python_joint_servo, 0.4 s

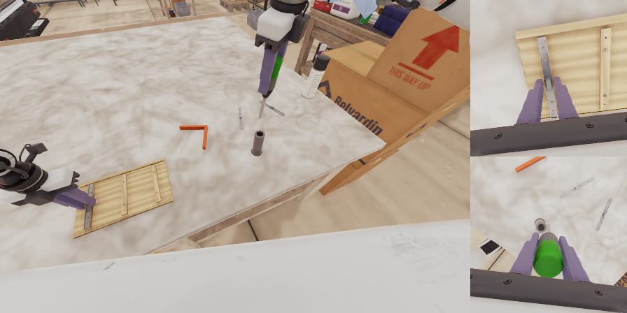R joints 106 29 -87 83 -84 97 5, 539 -140 308, 15 1 -99, 75 -65 10, 38. L joints 57 85 -79 105 -98 70 -142, 360 468 32, 0 0 -100, 29 -96 0, 22. Torso joints 353. Base. Camera 142 -8 550, 56 -6 -82, -11 -99 0
right.servo_j([1.846, 0.504, -1.510, 1.446, -1.469, 1.696, 0.088])
right.gripper.move(0.038)
left.servo_j([0.997, 1.490, -1.373, 1.830, -1.718, 1.227, -2.487])
left.gripper.move(0.022)
torso.move(0.353)
base.move(0.000, 0.000, 0.000)

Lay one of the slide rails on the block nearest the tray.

right.servo_j([1.847, 0.504, -1.509, 1.448, -1.468, 1.697, 0.089])
right.gripper.move(0.028)
left.servo_j([1.028, 1.513, -1.338, 1.857, -1.693, 1.289, -2.490])
left.gripper.move(0.062)
